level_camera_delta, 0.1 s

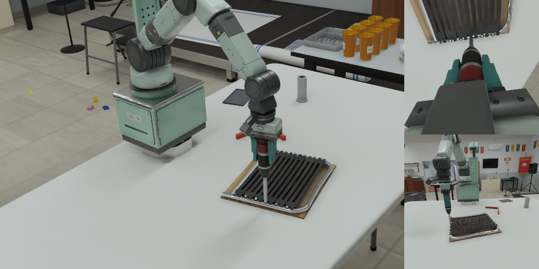R 114 825 1372, 0 100 0, 89 0 -45, 37. Camera 1006, -4 47 88, 100 8 0

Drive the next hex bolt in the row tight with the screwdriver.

R500495500500497500464
